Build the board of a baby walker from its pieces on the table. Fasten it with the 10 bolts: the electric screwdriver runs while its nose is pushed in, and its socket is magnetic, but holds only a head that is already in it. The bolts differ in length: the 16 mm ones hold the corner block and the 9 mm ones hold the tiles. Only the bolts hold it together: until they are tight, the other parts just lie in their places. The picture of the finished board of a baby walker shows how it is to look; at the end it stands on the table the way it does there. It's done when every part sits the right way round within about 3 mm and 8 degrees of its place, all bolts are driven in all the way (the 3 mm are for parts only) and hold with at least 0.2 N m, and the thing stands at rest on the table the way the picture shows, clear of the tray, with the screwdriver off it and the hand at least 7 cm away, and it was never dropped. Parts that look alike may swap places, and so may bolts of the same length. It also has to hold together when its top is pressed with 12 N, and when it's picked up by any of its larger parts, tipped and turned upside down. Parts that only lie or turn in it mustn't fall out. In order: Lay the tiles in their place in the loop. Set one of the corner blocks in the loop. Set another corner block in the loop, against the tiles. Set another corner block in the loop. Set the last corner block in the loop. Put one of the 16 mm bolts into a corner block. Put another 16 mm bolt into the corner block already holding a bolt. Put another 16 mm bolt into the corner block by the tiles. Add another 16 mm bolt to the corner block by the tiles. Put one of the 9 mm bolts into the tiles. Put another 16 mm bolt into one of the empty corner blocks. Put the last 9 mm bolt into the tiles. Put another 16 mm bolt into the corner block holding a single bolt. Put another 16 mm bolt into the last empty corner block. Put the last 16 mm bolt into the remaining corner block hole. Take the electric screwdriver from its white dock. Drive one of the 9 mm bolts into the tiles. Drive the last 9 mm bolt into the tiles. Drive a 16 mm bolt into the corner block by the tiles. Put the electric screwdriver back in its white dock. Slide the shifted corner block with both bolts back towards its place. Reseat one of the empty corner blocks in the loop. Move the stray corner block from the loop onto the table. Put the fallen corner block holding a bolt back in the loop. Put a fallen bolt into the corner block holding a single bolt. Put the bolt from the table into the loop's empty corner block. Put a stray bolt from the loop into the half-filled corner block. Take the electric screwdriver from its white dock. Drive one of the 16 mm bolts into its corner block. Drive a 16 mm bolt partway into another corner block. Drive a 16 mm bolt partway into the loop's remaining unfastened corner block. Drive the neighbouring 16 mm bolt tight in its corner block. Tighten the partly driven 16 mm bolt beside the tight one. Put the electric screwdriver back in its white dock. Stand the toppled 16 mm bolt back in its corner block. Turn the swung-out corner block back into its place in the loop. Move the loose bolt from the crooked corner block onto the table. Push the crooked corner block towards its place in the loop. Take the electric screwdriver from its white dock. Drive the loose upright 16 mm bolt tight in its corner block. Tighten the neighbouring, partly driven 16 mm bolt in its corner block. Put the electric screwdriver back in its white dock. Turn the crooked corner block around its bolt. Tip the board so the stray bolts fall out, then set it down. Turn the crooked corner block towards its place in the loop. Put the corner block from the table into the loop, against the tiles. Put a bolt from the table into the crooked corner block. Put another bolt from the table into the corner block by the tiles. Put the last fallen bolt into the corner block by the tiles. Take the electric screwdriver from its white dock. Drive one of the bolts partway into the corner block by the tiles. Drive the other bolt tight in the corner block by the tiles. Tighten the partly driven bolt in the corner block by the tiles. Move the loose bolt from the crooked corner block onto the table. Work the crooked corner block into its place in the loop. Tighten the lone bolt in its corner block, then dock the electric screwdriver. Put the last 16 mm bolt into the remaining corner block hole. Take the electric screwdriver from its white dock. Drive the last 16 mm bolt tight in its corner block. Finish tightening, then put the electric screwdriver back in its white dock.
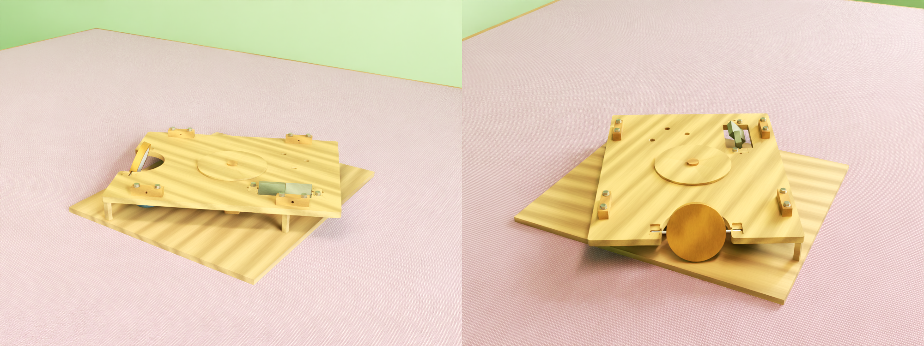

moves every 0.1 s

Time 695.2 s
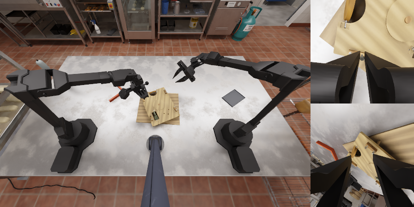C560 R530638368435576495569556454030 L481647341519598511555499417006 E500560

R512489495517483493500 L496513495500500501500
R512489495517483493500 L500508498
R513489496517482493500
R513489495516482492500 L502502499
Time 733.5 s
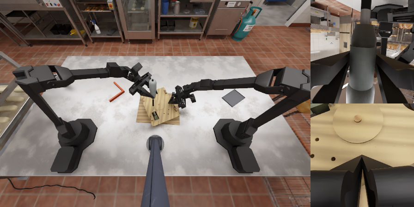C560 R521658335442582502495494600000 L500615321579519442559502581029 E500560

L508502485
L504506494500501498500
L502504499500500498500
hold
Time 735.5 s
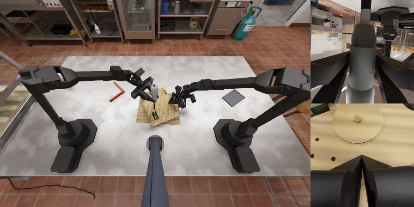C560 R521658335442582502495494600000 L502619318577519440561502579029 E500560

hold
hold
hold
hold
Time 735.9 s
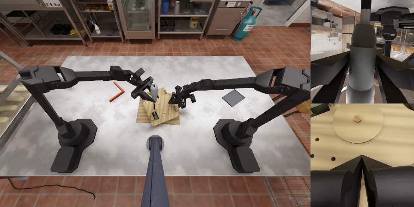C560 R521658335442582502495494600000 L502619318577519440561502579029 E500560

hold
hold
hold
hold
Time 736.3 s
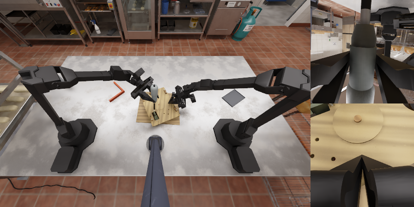C560 R521658335442582502495494600000 L502619318577519440561502579029 E500560

hold
hold
hold
hold
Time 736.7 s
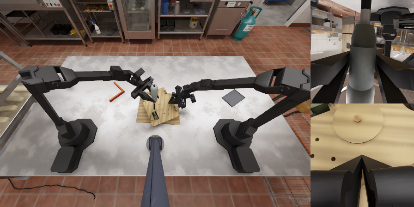C560 R521658335442582502495494600000 L502619318577519440561502579029 E500560

hold
hold
hold
hold
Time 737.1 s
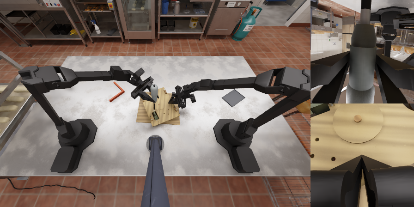C560 R521658335442582502495494600000 L501619318577519440561502579029 E500560

hold
hold
hold
hold
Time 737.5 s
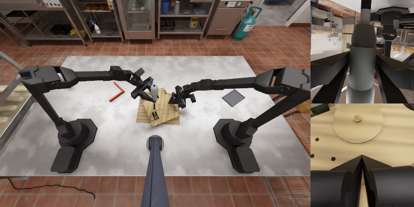C560 R521658335442582502495494600000 L501619318577519440561502579029 E500560

hold
hold
hold
hold
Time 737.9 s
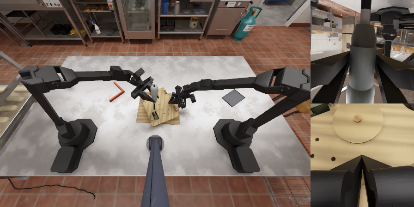C560 R521658335442582502495494600000 L501619318577519440561502579029 E500560

hold
hold
hold
hold
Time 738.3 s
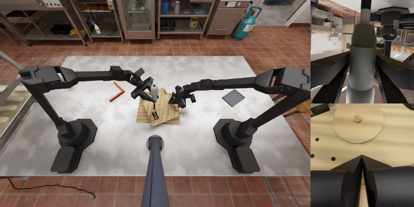C560 R521658335442582502495494600000 L501619318577519440561502579029 E500560

hold
hold
hold
hold
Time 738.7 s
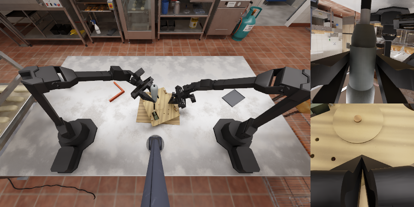C560 R521658335442582502495494600000 L501619318577519440561502579029 E500560

hold
hold
hold
hold
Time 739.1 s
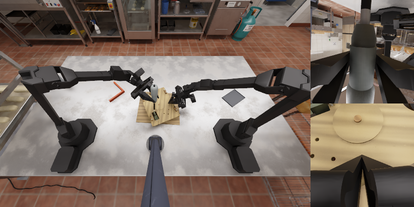C560 R521658335442582502495494600000 L501619318577519440561502579029 E500560

hold
hold
hold
hold
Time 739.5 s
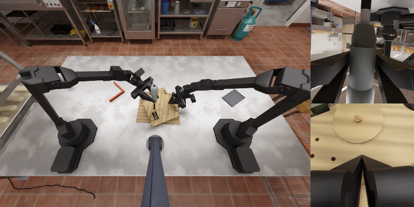C560 R521658335442582502495494600000 L501619318577519440561502579029 E500560

hold
hold
hold
hold
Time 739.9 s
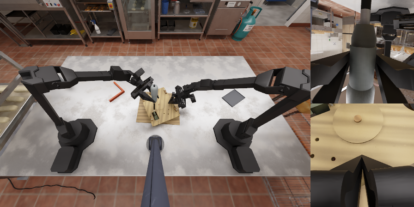C560 R521658335442582502495494600000 L501619318577519440561502579029 E500560

hold
hold
hold
hold
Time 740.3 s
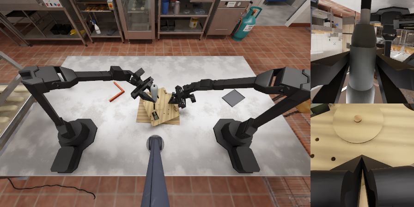C560 R521658335442582502495494600000 L501619318577519440561502579029 E500560

hold
hold
hold
hold
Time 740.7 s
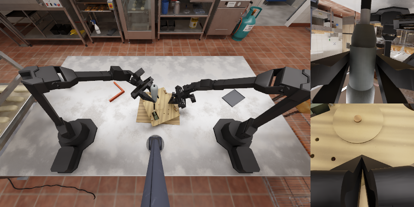C560 R521658335442582502495494600000 L501619318577519440561502579029 E500560

hold
hold
hold
hold
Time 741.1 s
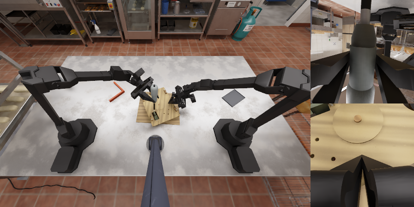C560 R521658335442582502495494600000 L501619318577519440561502579029 E500560

hold
L501492501
L500495501
L499499501
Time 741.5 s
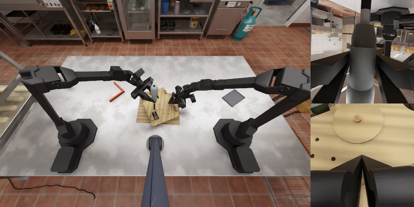C560 R521658335442582502495494600000 L501620318577519440561502579029 E500560

L499501501
L499502502
L500501503
L501499503
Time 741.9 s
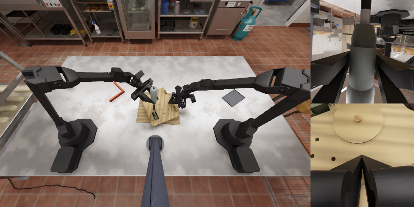C560 R521658335442582502495494600000 L501623318577520440561501579029 E500560

L501497503
L501496502
hold
L501494502
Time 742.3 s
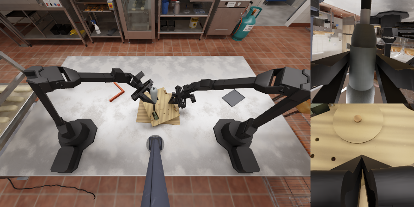C560 R521658335442582502495494600000 L501624318577520440561502579029 E500560

hold
L500493502
L500493502
hold
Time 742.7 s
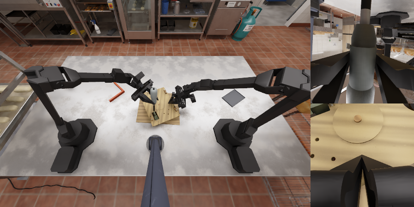C560 R521658335442582502495494600000 L501625318577520440561502579029 E500560

L501493502
L501493502
hold
hold
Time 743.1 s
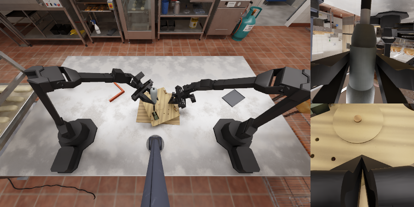C560 R521658335442582502495494600000 L501625318577519440561501579029 E500560

hold
hold
hold
hold
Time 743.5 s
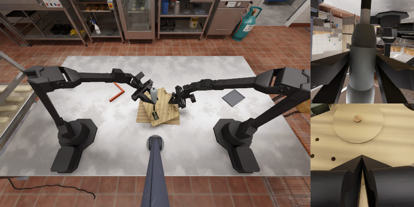C560 R521658335442582502495494600000 L501625318578519440561501579029 E500560

hold
hold
hold
hold
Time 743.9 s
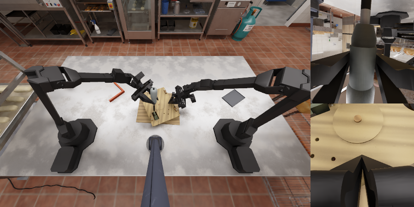C560 R521658335442582502495494600000 L501625319578519440561501579029 E500560

hold
hold
hold
hold
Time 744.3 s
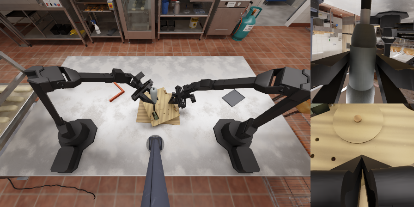C560 R521658335442582502495494600000 L501625319578519440561501579029 E500560

hold
hold
hold
hold
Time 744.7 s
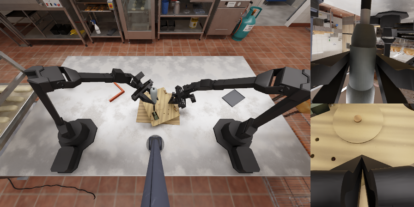C560 R521658335442582502495494600000 L501625319578519440561501579029 E500560

hold
hold
hold
hold
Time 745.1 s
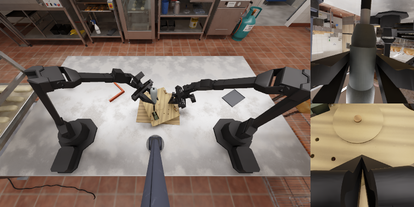C560 R521658335442582502495494600000 L501625319578519440561501579029 E500560

hold
hold
hold
hold
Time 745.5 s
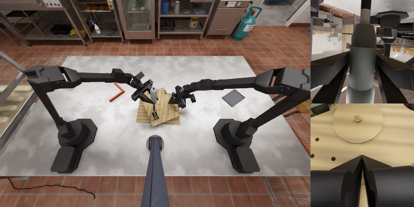C560 R521658335442582502495494600000 L501625319578519440561502579029 E500560

hold
hold
hold
hold
hold
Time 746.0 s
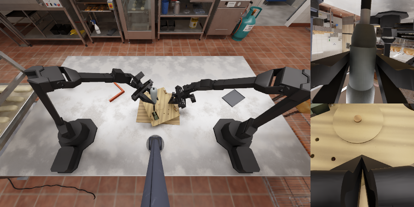C560 R521658335442582502495494600000 L501625319578519440561502579029 E500560

hold
hold
hold
hold
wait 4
